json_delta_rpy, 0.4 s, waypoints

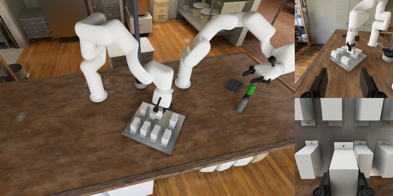R 377 51 881, 0 -3 -100, -61 -79 2, 32. L 419 531 1067, 6 -99 -11, -100 -7 5, 55. Camera 989 -171 1624, -68 16 -71, 22 98 0

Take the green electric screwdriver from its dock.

{"right": {"position": {"x": -1.2, "y": 24.3, "z": -41.2}, "rotation": {"roll": 1.1, "pitch": 0.1, "yaw": -0.2}, "grip": 0.00}, "left": {"position": {"x": -19.7, "y": 95.0, "z": -4.4}, "rotation": {"roll": -4.0, "pitch": -2.0, "yaw": 7.0}}}
